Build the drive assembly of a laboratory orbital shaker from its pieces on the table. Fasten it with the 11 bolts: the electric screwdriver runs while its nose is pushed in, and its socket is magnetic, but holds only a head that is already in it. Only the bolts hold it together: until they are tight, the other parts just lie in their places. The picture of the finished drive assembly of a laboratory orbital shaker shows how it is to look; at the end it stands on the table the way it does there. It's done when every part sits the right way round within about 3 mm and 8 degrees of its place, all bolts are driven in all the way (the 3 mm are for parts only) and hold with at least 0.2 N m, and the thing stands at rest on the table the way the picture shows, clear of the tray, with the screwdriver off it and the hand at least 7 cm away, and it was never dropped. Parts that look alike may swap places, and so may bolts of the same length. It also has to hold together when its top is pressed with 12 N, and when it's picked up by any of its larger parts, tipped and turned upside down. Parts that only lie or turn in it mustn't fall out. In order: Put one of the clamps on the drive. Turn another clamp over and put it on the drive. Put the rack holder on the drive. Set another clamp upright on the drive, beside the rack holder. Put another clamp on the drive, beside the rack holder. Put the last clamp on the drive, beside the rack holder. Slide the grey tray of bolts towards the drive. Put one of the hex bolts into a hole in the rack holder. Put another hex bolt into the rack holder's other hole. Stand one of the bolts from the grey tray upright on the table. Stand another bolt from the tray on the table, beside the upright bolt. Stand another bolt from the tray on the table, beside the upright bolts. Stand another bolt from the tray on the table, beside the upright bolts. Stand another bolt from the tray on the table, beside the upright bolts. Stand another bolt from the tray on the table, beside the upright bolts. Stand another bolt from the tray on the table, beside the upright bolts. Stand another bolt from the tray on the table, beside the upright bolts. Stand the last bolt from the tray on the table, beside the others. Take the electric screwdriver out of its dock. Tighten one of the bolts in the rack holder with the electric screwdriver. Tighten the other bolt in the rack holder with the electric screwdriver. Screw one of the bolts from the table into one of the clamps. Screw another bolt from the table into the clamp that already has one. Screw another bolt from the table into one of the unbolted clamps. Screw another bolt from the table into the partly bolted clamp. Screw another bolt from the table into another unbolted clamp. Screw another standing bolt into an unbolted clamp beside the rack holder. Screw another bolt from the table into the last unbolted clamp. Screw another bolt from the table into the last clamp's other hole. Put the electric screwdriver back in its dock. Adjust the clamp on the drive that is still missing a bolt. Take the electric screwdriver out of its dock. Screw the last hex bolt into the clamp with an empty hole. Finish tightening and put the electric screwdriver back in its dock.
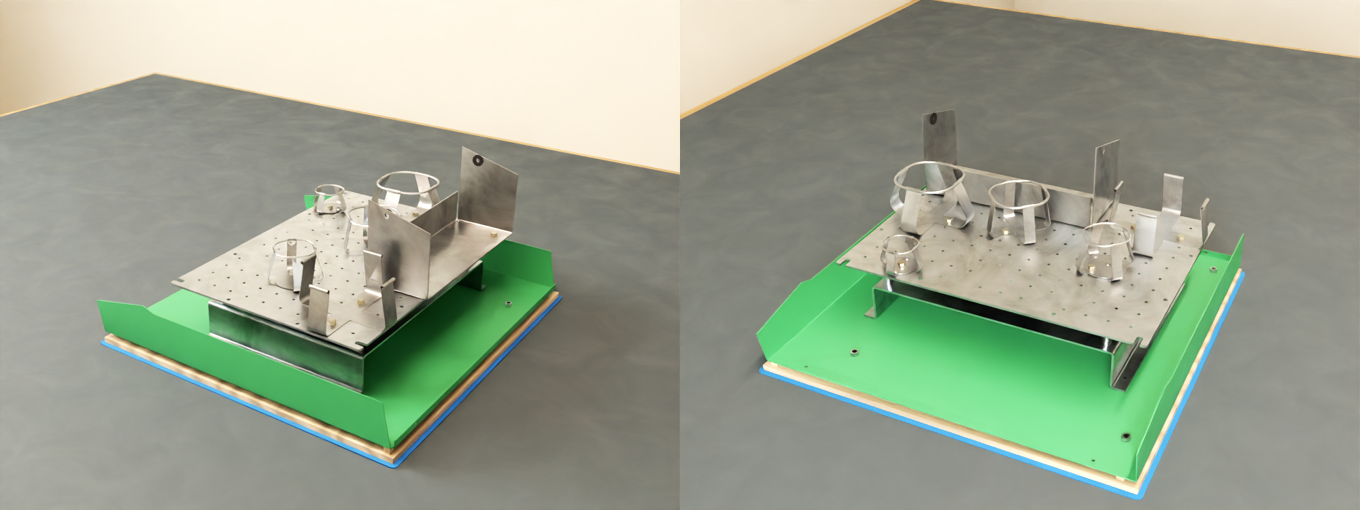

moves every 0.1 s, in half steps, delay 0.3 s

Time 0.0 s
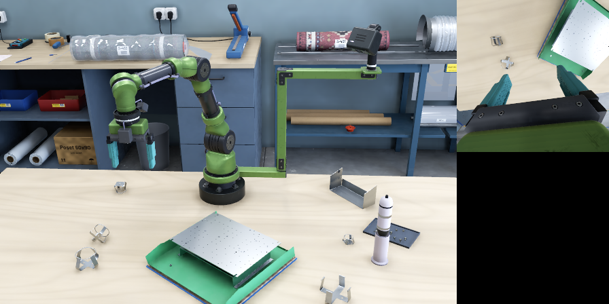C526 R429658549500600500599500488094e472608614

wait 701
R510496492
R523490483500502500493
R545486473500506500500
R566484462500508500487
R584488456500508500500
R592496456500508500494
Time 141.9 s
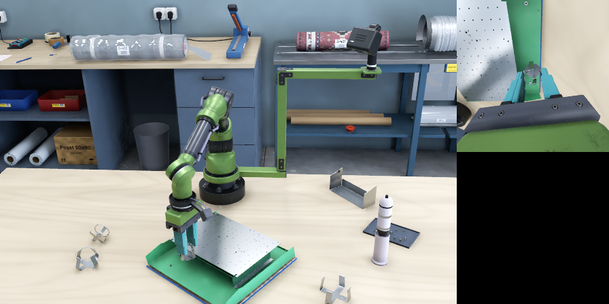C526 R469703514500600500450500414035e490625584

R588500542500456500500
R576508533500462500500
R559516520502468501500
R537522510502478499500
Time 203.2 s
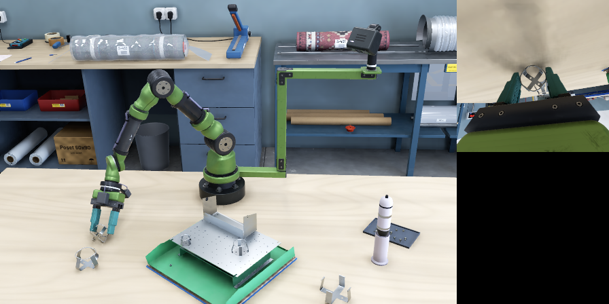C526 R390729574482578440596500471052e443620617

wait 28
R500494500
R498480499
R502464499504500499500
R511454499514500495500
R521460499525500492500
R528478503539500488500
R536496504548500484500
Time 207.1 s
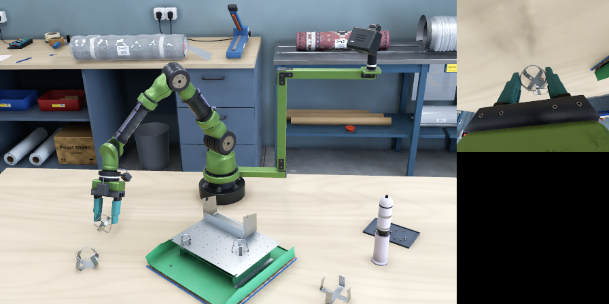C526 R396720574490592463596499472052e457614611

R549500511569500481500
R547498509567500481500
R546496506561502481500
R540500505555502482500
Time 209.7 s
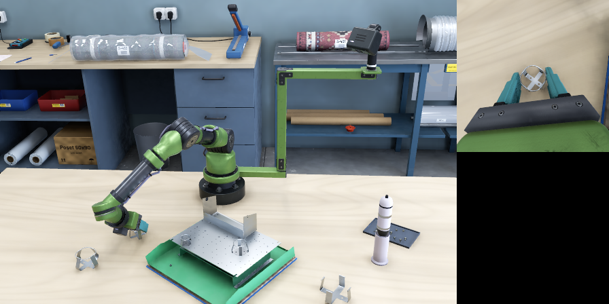C526 R419727577521571568596500471052e463645574

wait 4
R500504500500500500514
R500504500500500500513
hold
hold
hold
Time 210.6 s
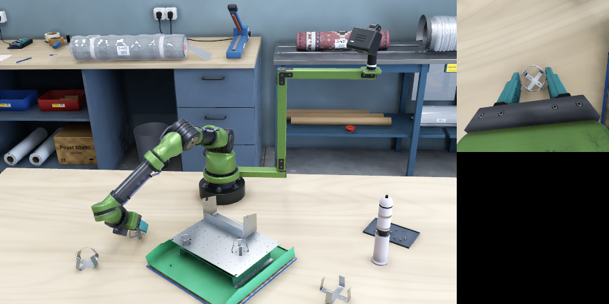C526 R419727577521570568596500471052e463646573

R498502499
hold
hold
hold
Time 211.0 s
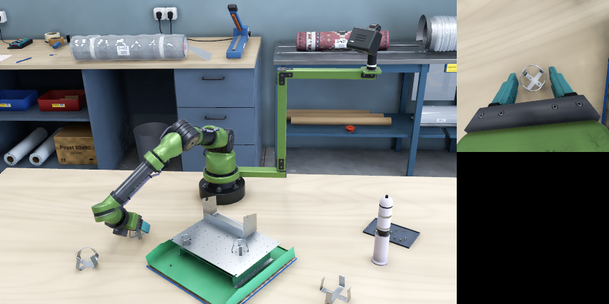C526 R419728577521570568596500471065e463646573

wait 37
R500498500
R499486496
R497472489
R493460486496494501500
R492454485493488502500
R492468490487472503500
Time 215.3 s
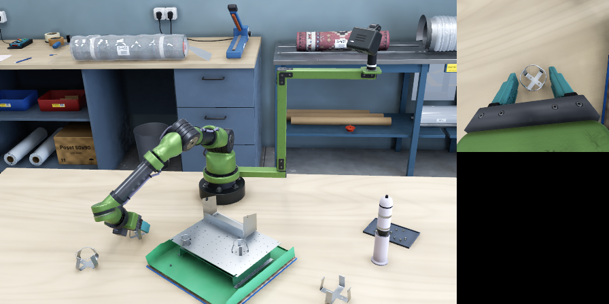C526 R419727577521570568596500471065e463646574

R492488498479456503500
R493500504473444501500
R493502504469438500500
R496500501466434495500
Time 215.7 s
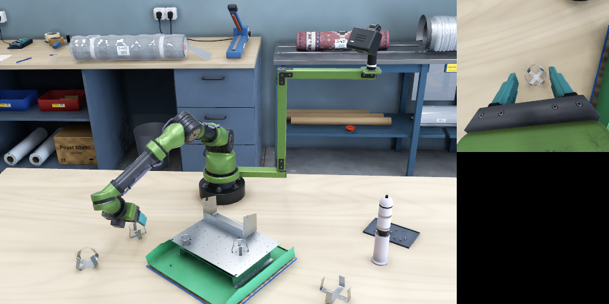C526 R417718574513574566598500481065e466640576

R499498498467434491504
R498498499470434488500
R500498500471434484500
R504498501472434480500
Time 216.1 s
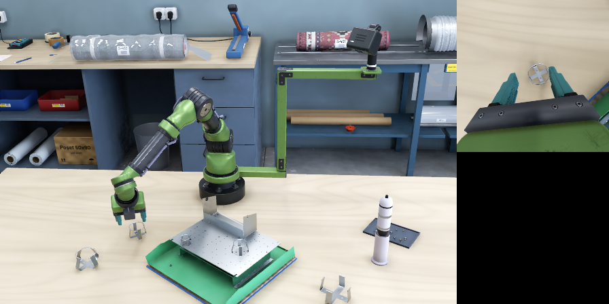C526 R416719575488587547597499526065e474624587

R506498502475434477500
R506496502480436474500
R507496504484438475500
R507498504487450478503
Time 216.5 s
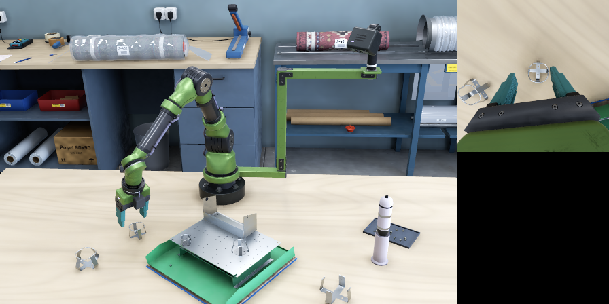C526 R416718575483597519573500569069e472613603

R505498503492466483500
R504500501496482491500
hold
R500500500500500500495
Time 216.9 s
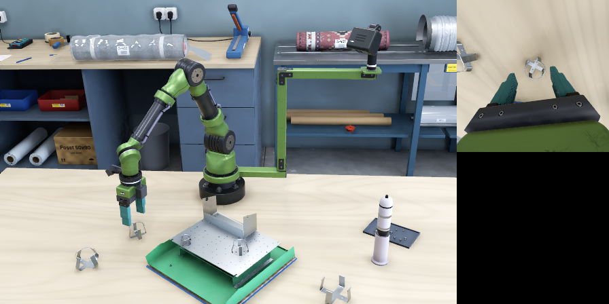C526 R418718575496600501537500593069e467610612

hold
hold
R500500500500500500506
hold
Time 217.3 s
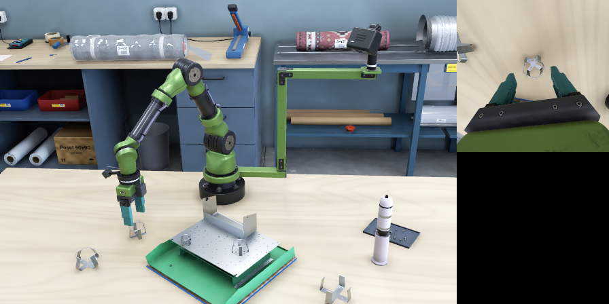C526 R418717576500600500529500596072e465610613

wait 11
R500504500
R502518501502500501500
R503530503
R503534503
R501534502
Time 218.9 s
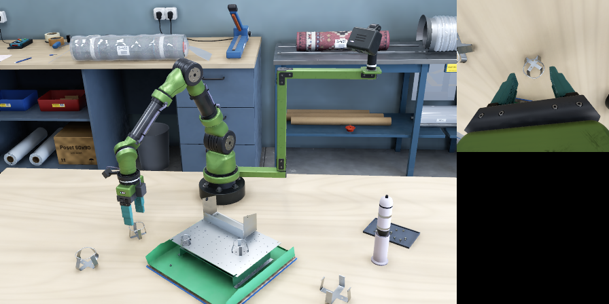C526 R418718576500600500529500596067e465610613

R500530500
R500522500
R500510500
hold
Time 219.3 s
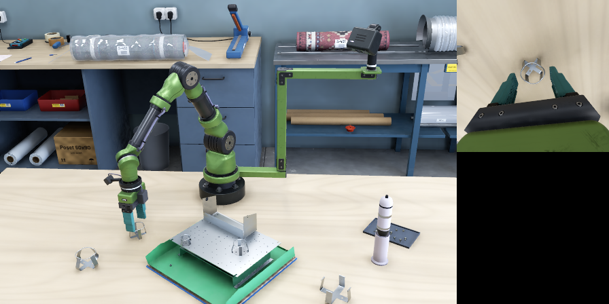C526 R419725576500600501529499596067e463612610

hold
R500500500
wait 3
R500500500500500500460
R500500500500500500460
R500500500500500500460
hold
hold
R500500500500500500460
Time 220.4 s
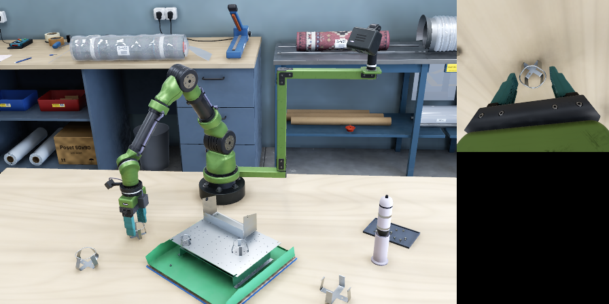C526 R419728576500600500529500596067e462614608

R500500500500500500490
R500500500500500500490
R500500500500500500490
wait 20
R500494500
R501478502
R504458499500498500500
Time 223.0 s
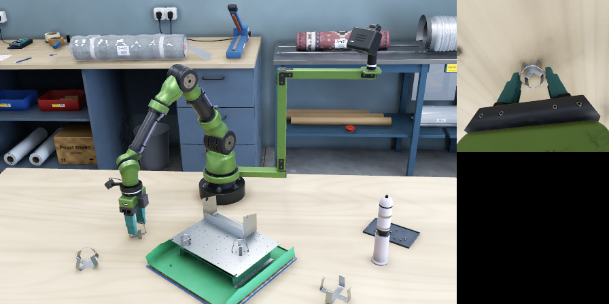C526 R419728576500600500529500596052e462614608

R509440490500494500500
R521436477500486500500
R537448464500478500500
R550460453500472500500
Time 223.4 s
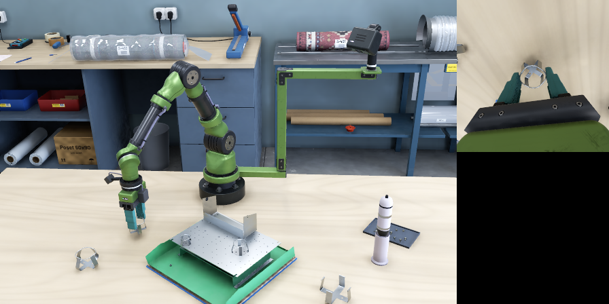C526 R420721576500600500529500596052e464612611

R563464444501466498500
R570464440501462498500
R576466442500460500500
R579466447500460500500
